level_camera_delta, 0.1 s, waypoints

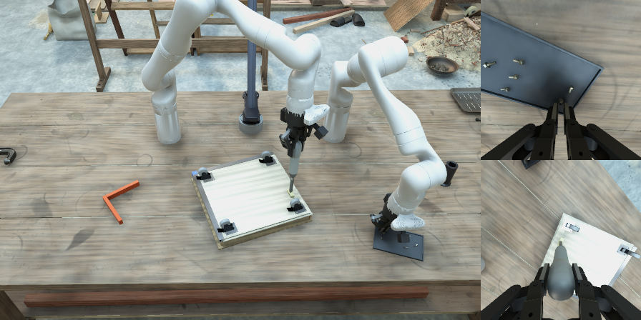R 166 804 905, 3 100 -4, -72 0 -69, 34. L 451 1022 779, -2 97 24, -100 0 -9, 8. Camera 1812, 0 69 73, 100 0 0

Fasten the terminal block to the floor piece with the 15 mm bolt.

R500500498500499499490 L501501500500500500501
